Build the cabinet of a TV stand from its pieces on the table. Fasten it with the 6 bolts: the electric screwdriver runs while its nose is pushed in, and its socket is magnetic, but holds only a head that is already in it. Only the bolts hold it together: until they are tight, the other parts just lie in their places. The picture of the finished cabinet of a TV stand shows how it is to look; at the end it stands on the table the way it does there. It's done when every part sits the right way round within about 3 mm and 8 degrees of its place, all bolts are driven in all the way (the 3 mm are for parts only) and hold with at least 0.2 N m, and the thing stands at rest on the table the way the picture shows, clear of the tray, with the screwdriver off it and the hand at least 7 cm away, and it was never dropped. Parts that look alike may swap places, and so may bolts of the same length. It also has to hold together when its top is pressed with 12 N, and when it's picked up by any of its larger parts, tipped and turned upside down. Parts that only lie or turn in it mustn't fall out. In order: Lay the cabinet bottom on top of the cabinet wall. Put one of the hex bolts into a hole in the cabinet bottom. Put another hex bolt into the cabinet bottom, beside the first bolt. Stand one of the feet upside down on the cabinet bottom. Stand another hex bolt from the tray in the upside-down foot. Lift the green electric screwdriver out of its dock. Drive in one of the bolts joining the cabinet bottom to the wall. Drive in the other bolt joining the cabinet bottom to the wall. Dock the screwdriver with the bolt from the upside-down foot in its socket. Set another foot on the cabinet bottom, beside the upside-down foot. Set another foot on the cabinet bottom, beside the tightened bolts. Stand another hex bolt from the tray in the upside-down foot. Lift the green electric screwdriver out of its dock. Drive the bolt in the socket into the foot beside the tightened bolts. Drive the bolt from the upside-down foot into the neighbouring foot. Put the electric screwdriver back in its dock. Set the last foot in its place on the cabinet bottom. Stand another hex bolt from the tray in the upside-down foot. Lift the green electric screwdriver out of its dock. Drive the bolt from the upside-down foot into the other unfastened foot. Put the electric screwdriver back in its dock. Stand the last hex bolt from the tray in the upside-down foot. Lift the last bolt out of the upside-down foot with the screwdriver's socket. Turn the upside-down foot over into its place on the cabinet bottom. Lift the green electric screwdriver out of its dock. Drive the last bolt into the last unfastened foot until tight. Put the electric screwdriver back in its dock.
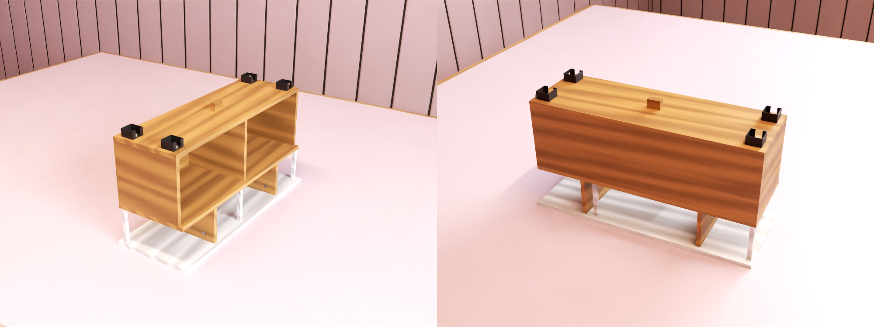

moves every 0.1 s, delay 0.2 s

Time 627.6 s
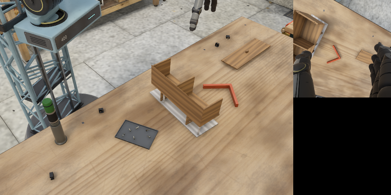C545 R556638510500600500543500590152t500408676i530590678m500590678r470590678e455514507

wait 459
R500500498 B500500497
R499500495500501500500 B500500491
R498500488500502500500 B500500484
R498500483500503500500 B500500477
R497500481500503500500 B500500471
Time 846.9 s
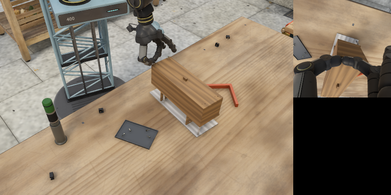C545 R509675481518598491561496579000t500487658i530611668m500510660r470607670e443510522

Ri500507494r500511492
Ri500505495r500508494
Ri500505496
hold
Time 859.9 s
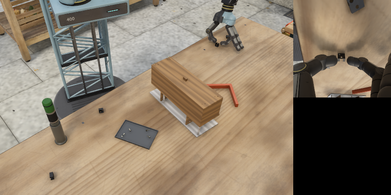C545 R600714573486595472582496443021t500477658i530622659m500521661r470623658e528568571

R499504499
R500503499
hold
R499501500
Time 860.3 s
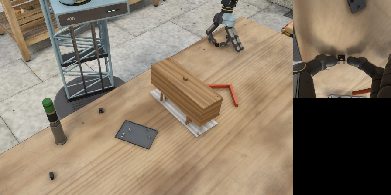C545 R600716572486595472582496443021t500477658i530622659m500521661r470623658e529569571

R499500500t500504500i500502498m500498500
Rt500502500m500499499
Rt500503500i500501499m500497499r500499500
Ri500499500r500498502
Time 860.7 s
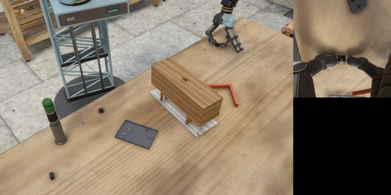C545 R600716572486595472582496443018t500479658i530621660m500520660r470623658e529569571

Rt500501499r500498502
R500499500i500500499
R500497500t500501499i500502498
R499495500r500499500
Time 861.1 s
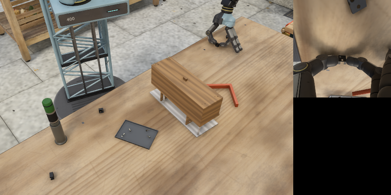C545 R600716572486595472582496443017t500479658i530617664m500519660r470620661e529569571

R499493500i500503497
R500494500
R500497500r500497502
hold
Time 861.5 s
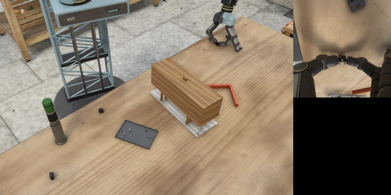C545 R600714572486595472582496443017t500480657i530614666m500519660r470619662e528568571

Rr500497503
hold
Rt500501500
hold
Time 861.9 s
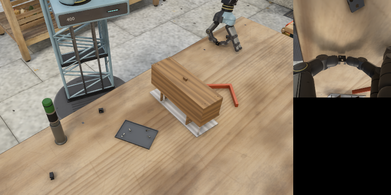C545 R600714572486595472582496443017t500480657i530614666m500519660r470616664e528568571

hold
hold
Rr500500499
hold
Rr500500499
